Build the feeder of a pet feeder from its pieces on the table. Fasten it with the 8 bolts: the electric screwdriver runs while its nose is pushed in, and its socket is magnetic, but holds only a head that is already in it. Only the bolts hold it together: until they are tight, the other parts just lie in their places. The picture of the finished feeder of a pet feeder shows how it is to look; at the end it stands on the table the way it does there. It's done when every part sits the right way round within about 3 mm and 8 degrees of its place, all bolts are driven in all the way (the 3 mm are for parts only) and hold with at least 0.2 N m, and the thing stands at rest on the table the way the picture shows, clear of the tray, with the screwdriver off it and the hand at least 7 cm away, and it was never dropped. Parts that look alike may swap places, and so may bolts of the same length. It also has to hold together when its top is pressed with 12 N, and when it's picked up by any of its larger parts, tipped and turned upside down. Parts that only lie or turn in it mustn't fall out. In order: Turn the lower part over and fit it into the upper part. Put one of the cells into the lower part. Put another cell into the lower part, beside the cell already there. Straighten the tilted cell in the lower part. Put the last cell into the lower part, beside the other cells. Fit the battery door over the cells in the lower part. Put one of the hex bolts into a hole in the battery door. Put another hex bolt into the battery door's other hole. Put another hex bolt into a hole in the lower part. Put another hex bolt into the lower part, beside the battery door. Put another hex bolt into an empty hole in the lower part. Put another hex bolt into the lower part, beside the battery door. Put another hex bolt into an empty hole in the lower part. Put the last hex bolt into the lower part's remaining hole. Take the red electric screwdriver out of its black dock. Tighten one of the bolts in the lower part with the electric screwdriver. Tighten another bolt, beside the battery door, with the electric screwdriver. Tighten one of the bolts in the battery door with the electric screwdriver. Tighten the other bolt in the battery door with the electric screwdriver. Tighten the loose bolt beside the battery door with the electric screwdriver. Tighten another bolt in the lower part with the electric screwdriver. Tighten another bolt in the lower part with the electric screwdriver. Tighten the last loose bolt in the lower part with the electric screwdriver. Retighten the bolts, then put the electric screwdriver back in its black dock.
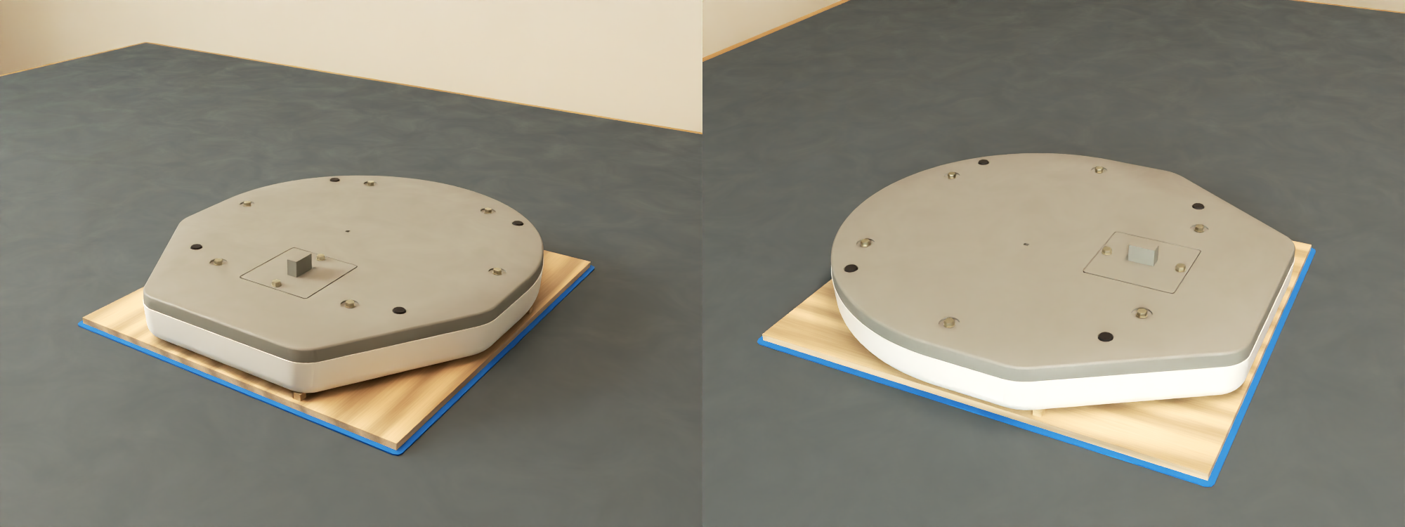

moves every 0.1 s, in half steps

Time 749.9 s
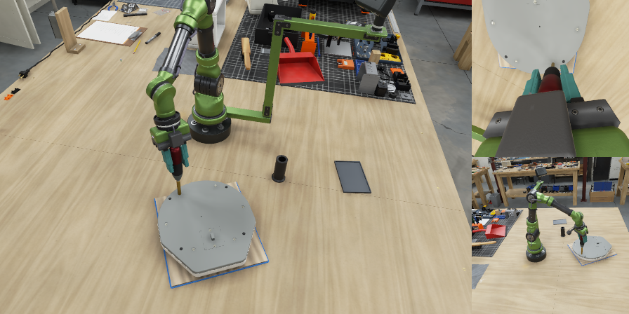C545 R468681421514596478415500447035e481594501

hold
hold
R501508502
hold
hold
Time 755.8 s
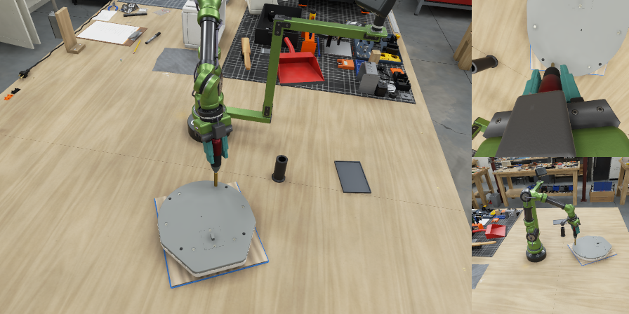C545 R495680429514596478415500448035e486593513

hold
R501508502
R501508502
hold
hold
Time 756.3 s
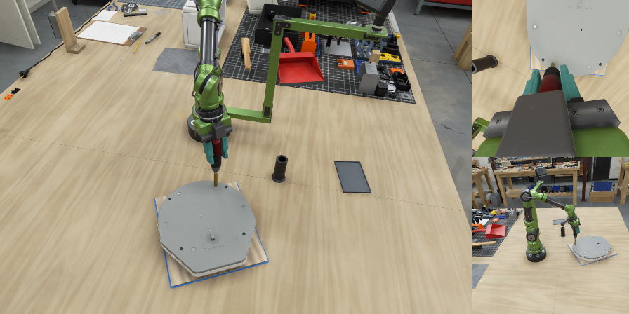C545 R495680429514596478415500448035e486593513

hold
hold
hold
hold
R501508502
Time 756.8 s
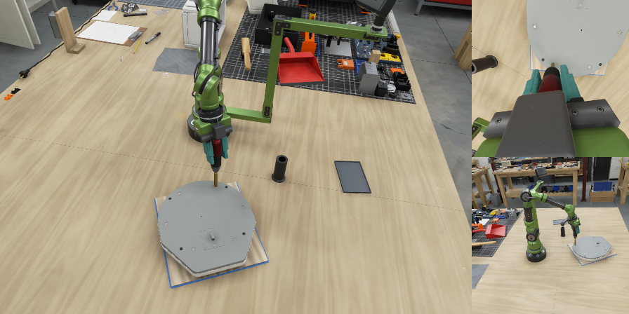C545 R495680429514596478415500448035e486593513

R501510502
hold
hold
hold
hold
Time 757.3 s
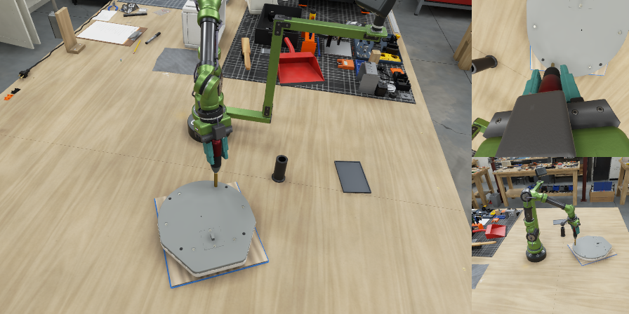C545 R495681429514596478415500448035e486593513

hold
hold
hold
R500508500
hold
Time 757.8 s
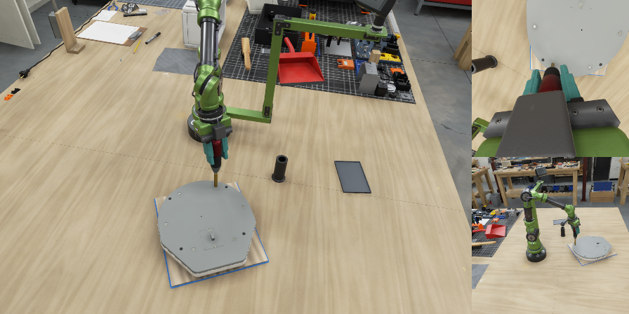C545 R495681429514597478415500448035e486593513

R501508502
hold
R501508502
hold
hold
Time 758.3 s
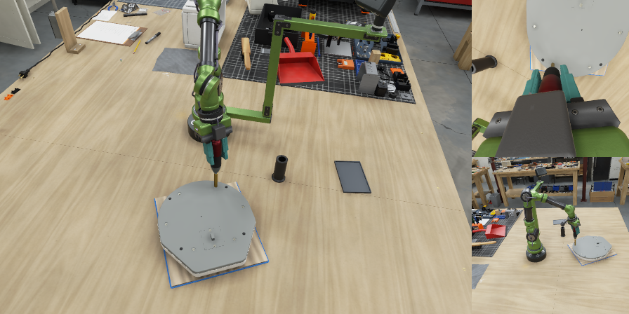C545 R495681429514596478415500448035e486593513

R501508502
hold
R501508502
hold
hold
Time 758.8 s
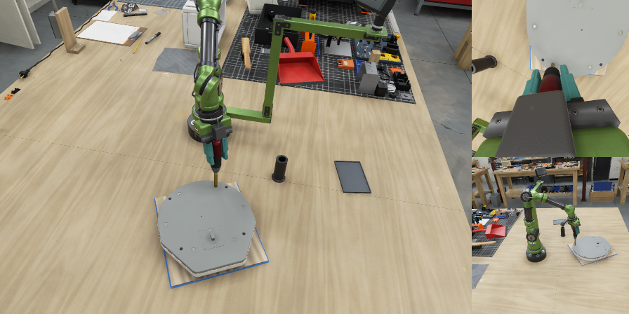C545 R495681429514596478415500448035e486593512

R501508502
hold
R500508500
hold
R500508500
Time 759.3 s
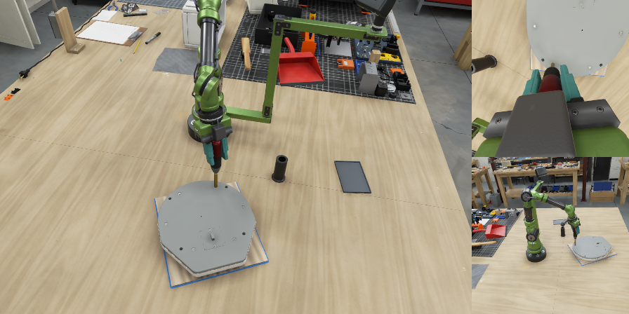C545 R495681429514597478415500447035e486593512

hold
hold
R501508502
hold
hold
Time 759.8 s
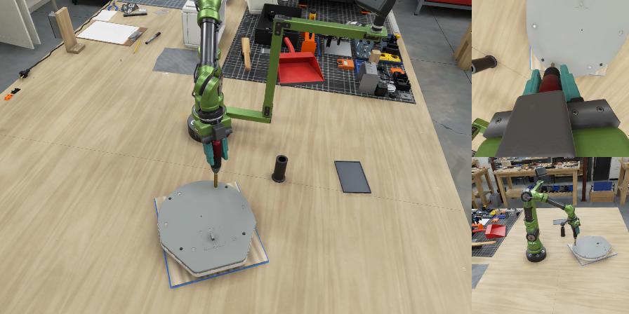C545 R495682429514597478415500448035e486593512

hold
hold
hold
hold
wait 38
R501506502
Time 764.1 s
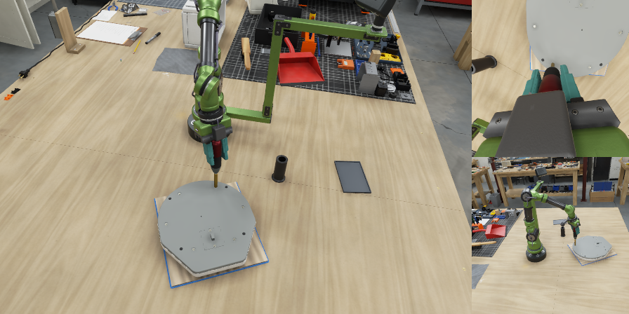C545 R495682429514597478415500448035e486593512

R501502502
R500498500
R502492499
R502484499
R505474496
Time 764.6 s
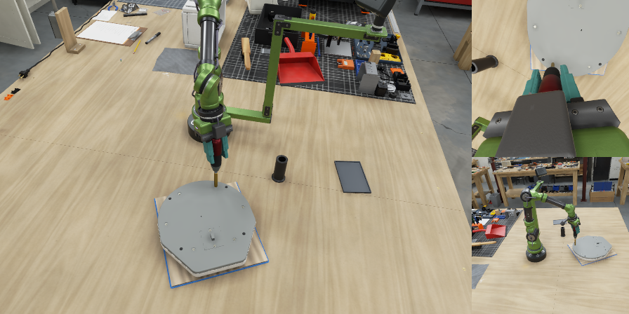C545 R496679429514597478415500448035e486593513

R511466491
R522466479
R538466464
R555474450
R567486440
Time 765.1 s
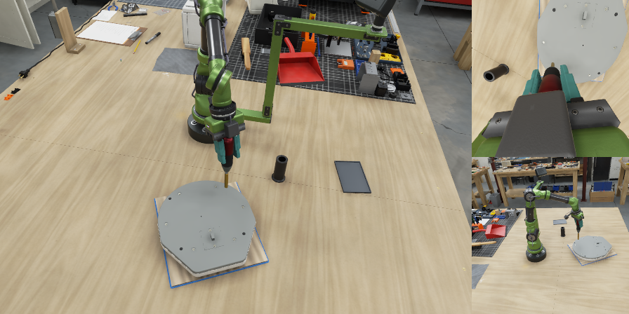C545 R505671420514597478415501448035e486593508

R567496440
R559504446498500501500
R545508460
R527506476
R511502488
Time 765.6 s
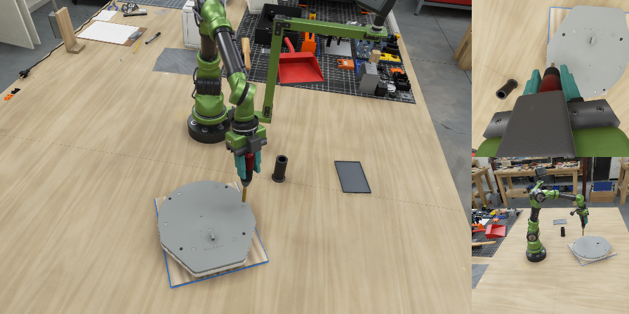C545 R517673409513597478415500448035e487596493

R503500497
hold
hold
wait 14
R500500500
R498506501
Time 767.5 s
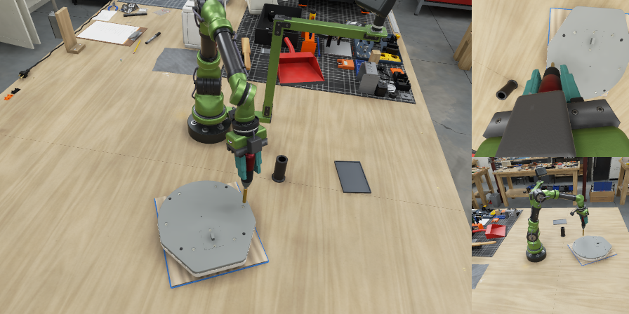C545 R517673409513597478415500448035e487596493

R498514504
R498522504
R498526504
R498520504
R500514503
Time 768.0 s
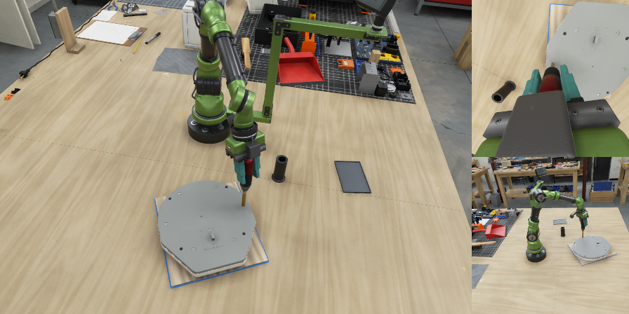C545 R517679410513597478415500448035e487596492

R500508500
R500508500
R500506500
R500508500
R500510500
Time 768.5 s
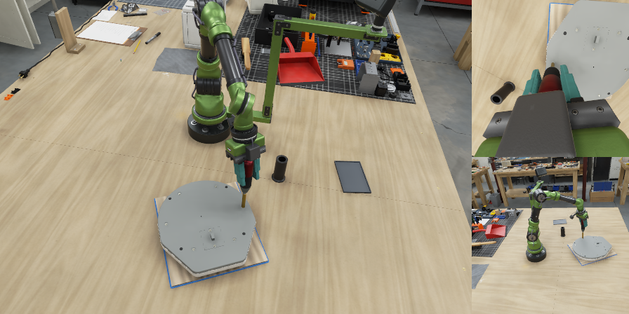C545 R517680409513597478415500448035e487596491

R499510498
R500510500
R500508500
R500510500
R500510500
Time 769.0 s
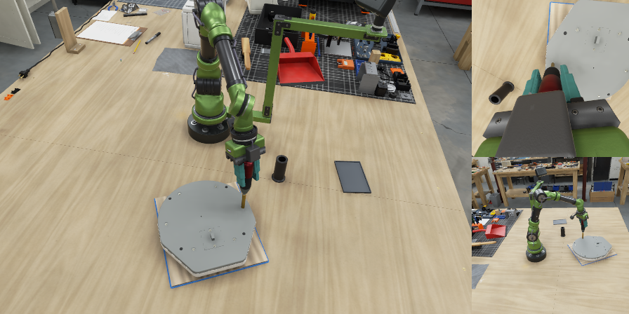C545 R517681409513597478415500447035e487597490

hold
R500510500
hold
hold
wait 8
R500504500
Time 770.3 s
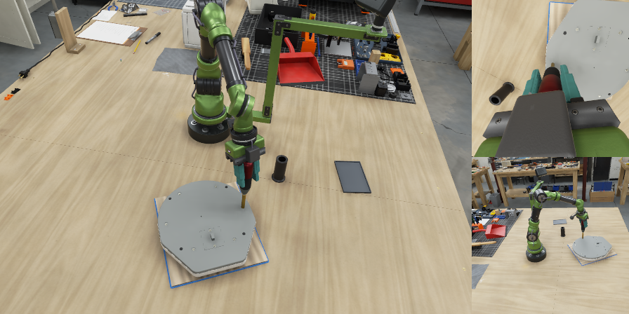C545 R517681409513597478415500448035e487597490

R500500500
R501494502
R500486500
R499478498
R497466490
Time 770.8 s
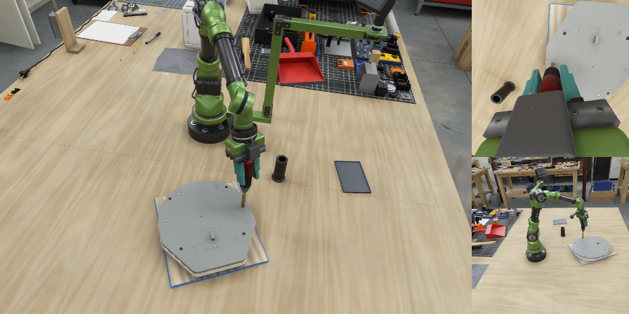C545 R517679409513597478415500448035e487596492

R494464474
R492468452
R488476432
R482486419
R481496414
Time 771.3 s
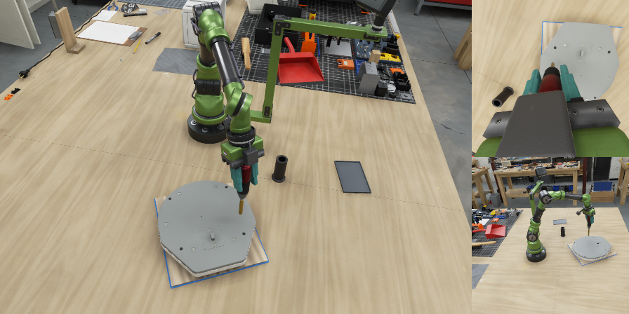C545 R514672395513597478415500448035e486600481

R485504422
R489506436
R493504459
R496502480
hold
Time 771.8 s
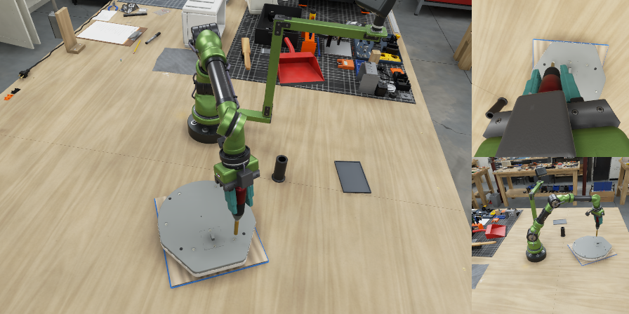C545 R511673381513597478415500448035e486608469

R499498498
hold
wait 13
R500502500
R498508501
R498516504
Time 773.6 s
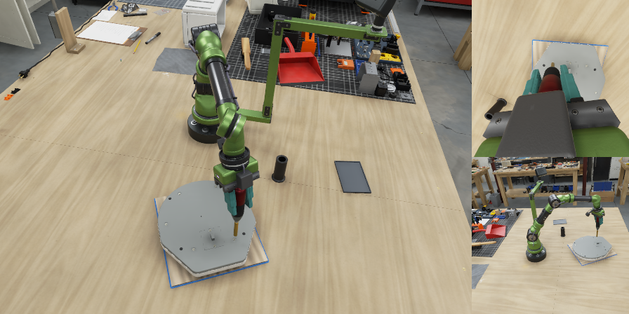C545 R511674380513597478415500448035e486608469

R498522504
R500522503
R500520503
R500512503
R498508501
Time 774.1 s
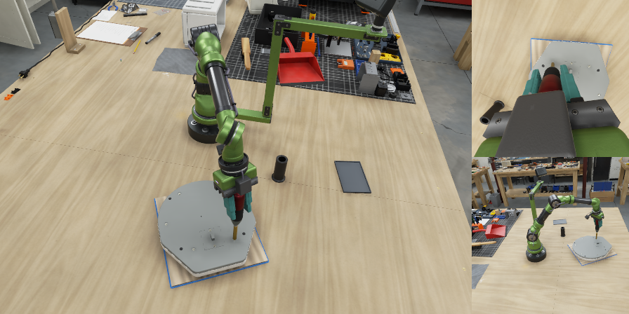C545 R510680381513597478415500448035e485608468

R500506500
R500508500
R500510500
R500510500
R500510500
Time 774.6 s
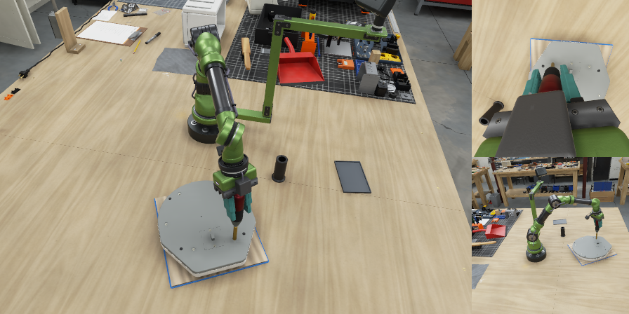C545 R510680381513597477415500448035e485608468

R500510500
R500510500
hold
R500510500
hold
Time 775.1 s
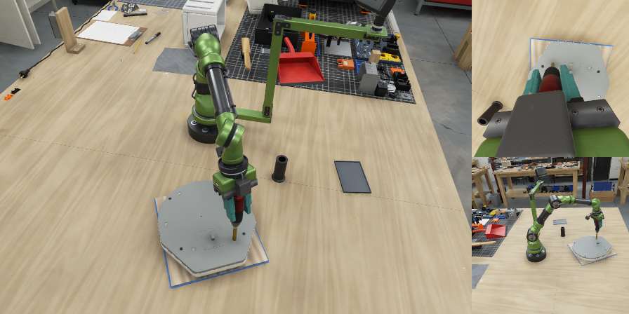C545 R510681381513597478415500447035e485608468

R500510500
hold
hold
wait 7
R500506500
R500500500
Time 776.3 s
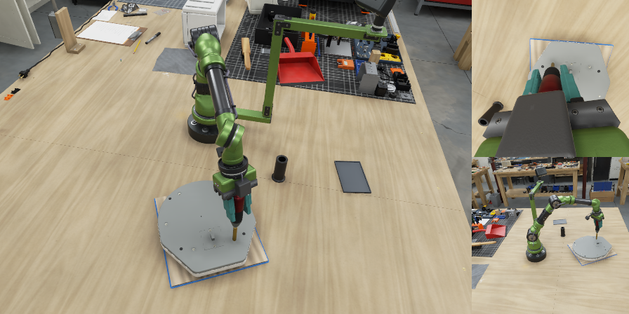C545 R510681381513597478415500448035e485608468

R498492501
R500484503
R498474504
R484462508
R460462512
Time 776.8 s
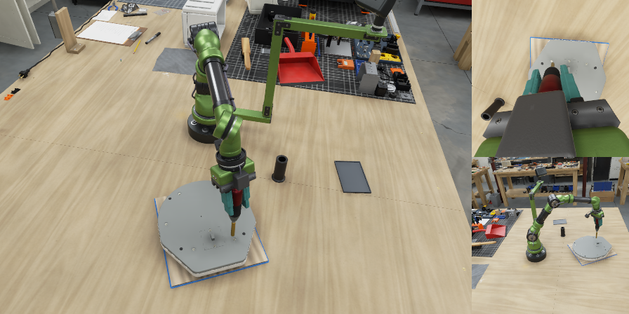C545 R508675382513597478415500448035e485607470

R440472518
R428486523
R438496520
R459500513
R482500507
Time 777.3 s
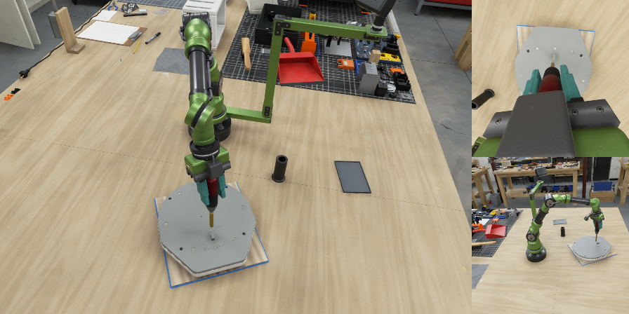C545 R493673387513596477415500448035e480603476

hold
R500500500
hold
R500498500
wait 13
R498502501
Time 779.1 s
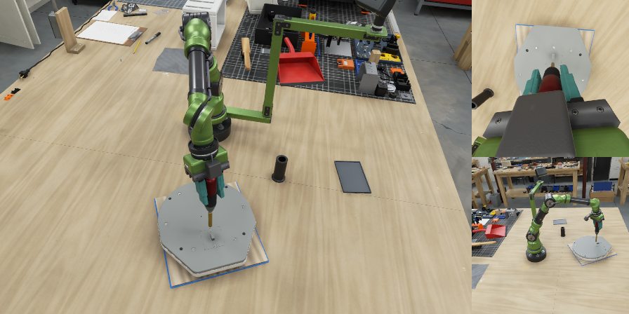C545 R493673387513597478415500448035e480603476

R500508503
R498516504
R498522504
R498524504
R500520503
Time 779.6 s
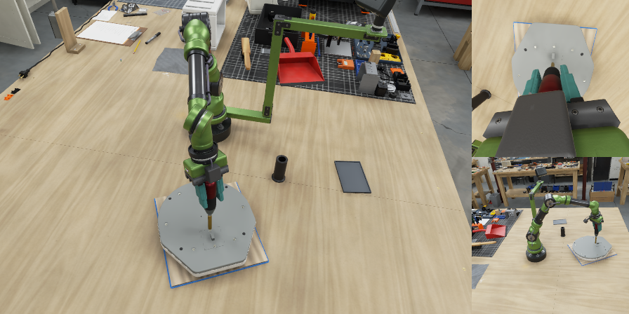C545 R493677388513597478415500448035e479603476

R498514501
R500508500
R500506500
R500506500
R498508501
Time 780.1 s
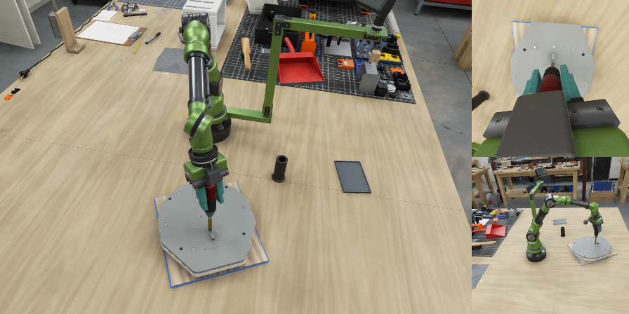C545 R493680388513597478415500448035e479603476

R500510500
R500510500
R500510500
hold
R500508500
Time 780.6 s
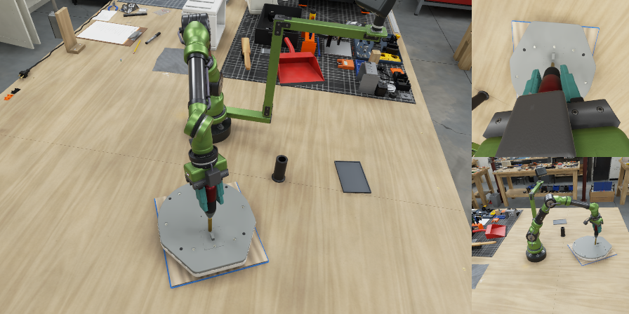C545 R493681388513597478415500447035e479604475

R500510500
R500510500
hold
R501510502
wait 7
R500508500
R500504500
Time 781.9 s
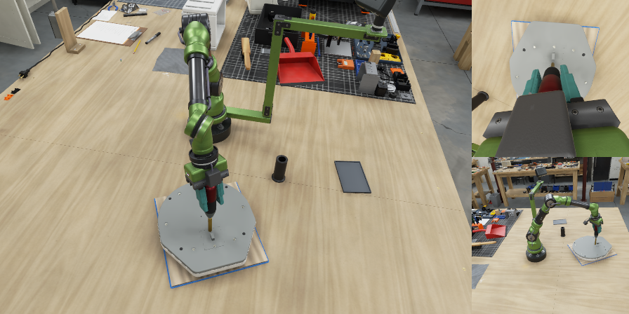C545 R493681388513597478415500448035e479604475

R500498500
R500492500
R500486500
R502474496
R504464483
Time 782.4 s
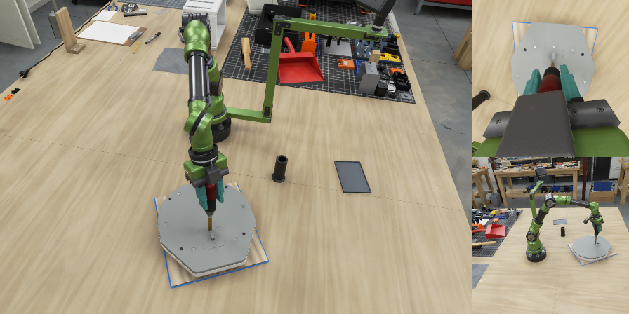C545 R493678388513597478415500448035e479603476

R509466470
R516476453
R520486445
R517494455
R508498472
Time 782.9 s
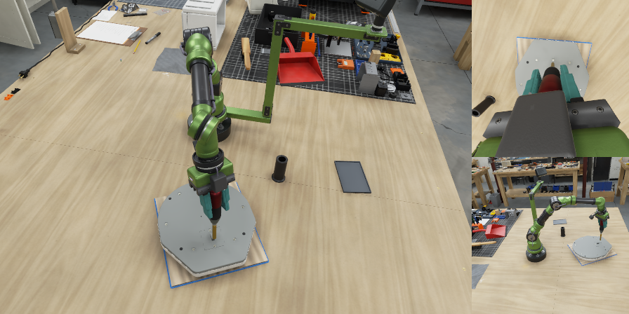C545 R497673376513597478415500448035e481610466

R504498489
R500498497
hold
hold
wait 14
R500502500
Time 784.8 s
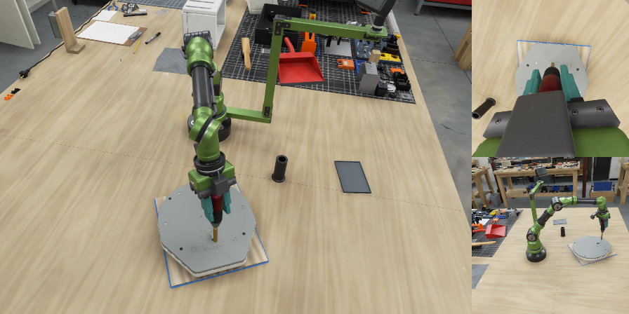C545 R497673375513597478415500448035e481611465

R500510503
R498520504
R497524505
R498524504
R500516503
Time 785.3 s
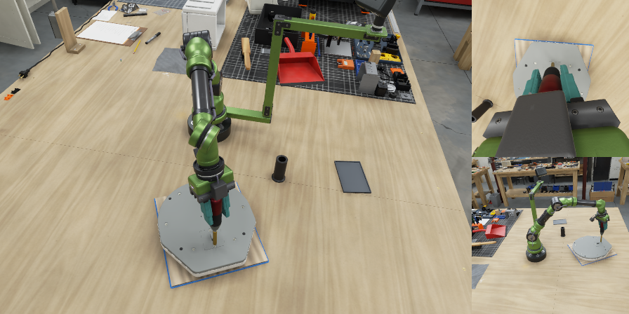C545 R497678376513597478415500448035e481611465

R500512500
R500508500
R500506500
R500506500
R500506500
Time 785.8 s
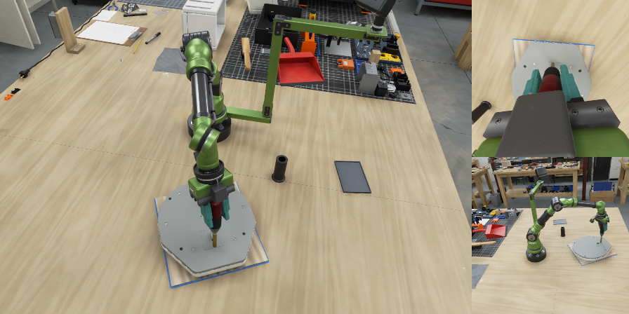C545 R497680376513597478415500448035e481611465

R500508500
hold
R500508500
R501508502
R501510502
hold
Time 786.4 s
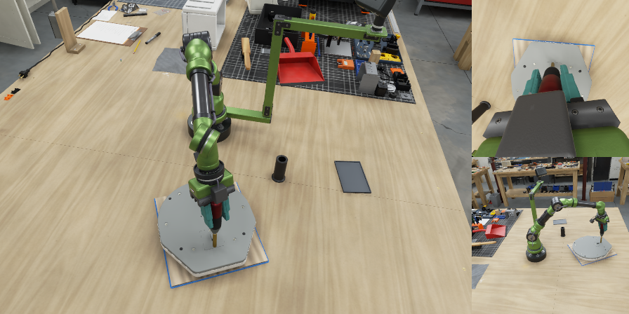C545 R497681376513597478415499447035e481611465

R500510500
hold
R500510500
hold
hold
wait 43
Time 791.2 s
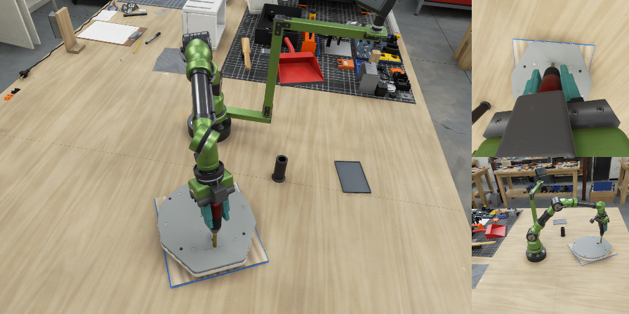C545 R497681376513597478415500448035e481611464

R500506500
R500504500
R500498500
R500492500
R500484500
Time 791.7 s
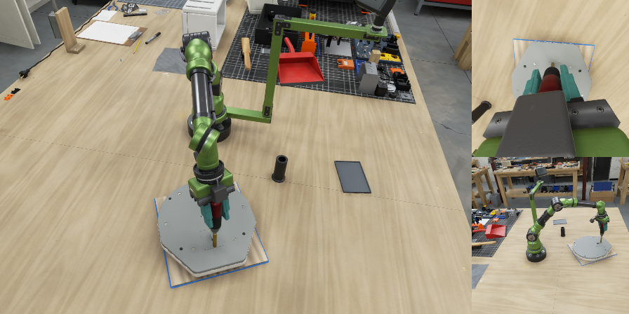C545 R497680376513597478415500448035e481611465

R496470498
R483464496
R464470491
R447478486
R439488485
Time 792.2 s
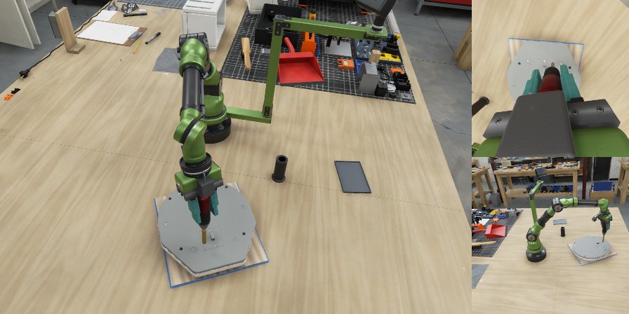C545 R488673373513597478415500448035e478612464

R451496488
R472500492
hold
R497498500
hold
hold
hold
R500498500
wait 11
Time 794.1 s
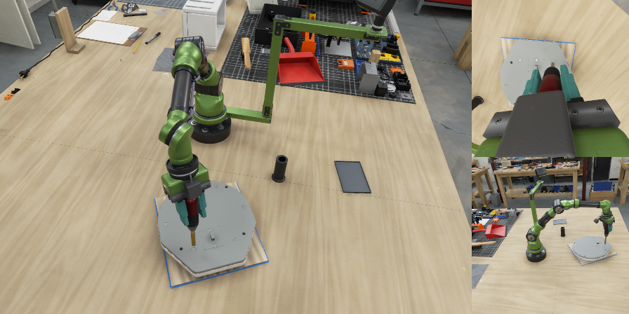C545 R483673372513597478415500448035e476613463

R498502501
R498508501
R500516503
R498524504
R498522504
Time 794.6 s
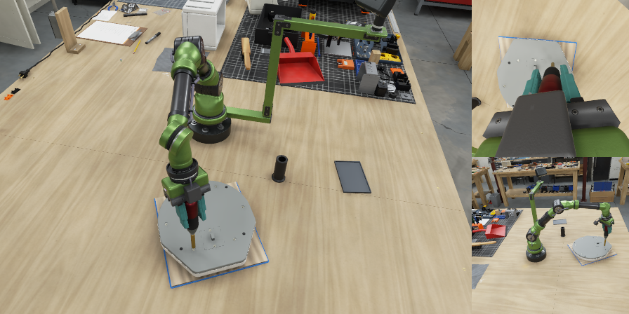C545 R482678373513597478415500448035e475613463

R498516501
R500510500
R500510500
R500508500
R500506500
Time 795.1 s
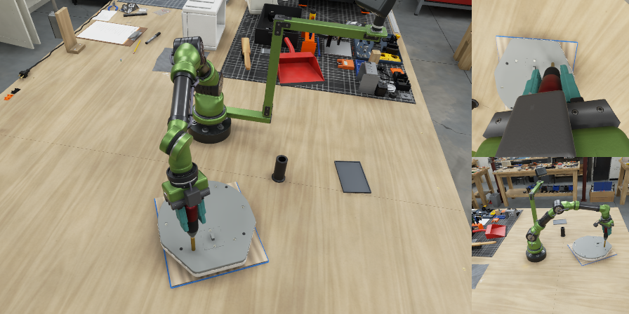C545 R482681373513597478415500448035e475614463

hold
R501506502
hold
R500508500
R500508500
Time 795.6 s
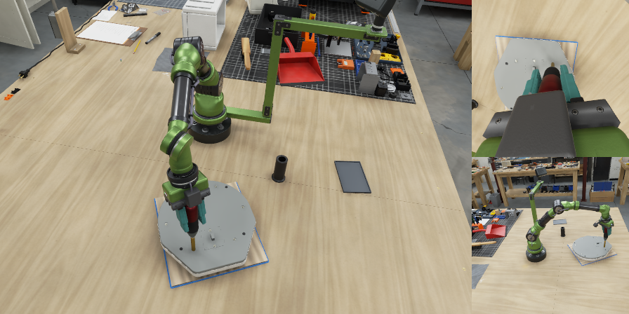C545 R482681373513597478415500448035e475614463

hold
R501508502
R500510500
R500510500
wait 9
R501506502
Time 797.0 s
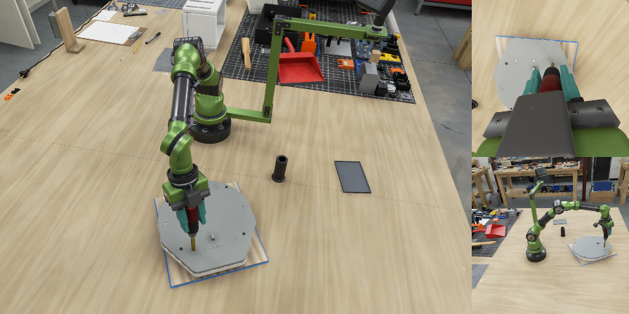C545 R482681373513597478415500448035e475614462

R501500502
R500494500
R500486500
R498476501
R489464512
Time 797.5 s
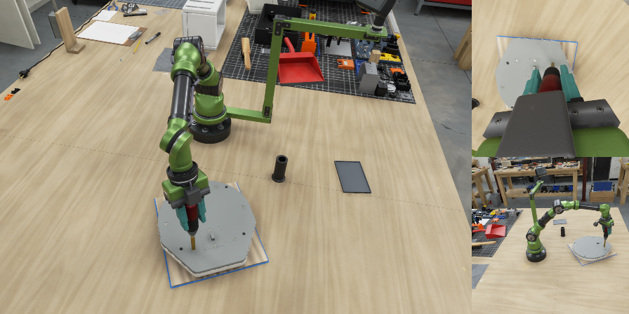C545 R482678373513597478415500448035e475613463

R475464523
R452470539
R432476556
R426488564
R434500562
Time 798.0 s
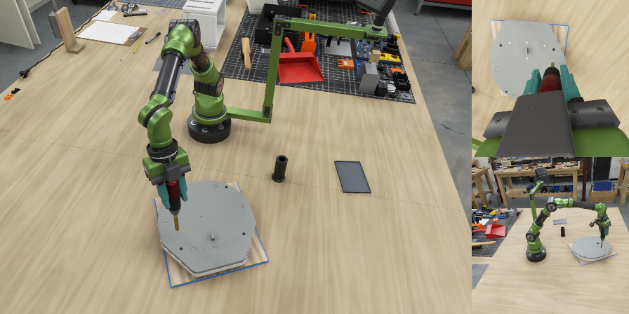C545 R469672385513596477415500448035e471606474

R453506547
R470506527
R485504513
hold
hold
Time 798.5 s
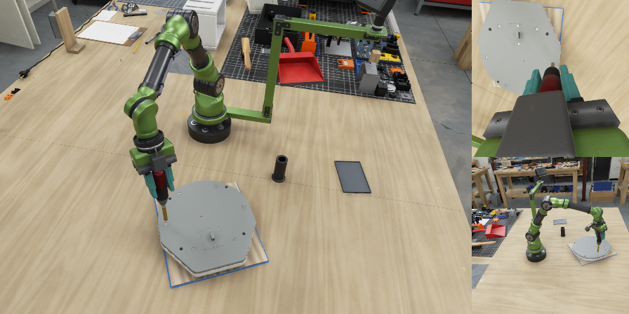C545 R461673392513597478415500448035e470603479

hold
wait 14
R498504501
R498510501
R498520504
R497524505
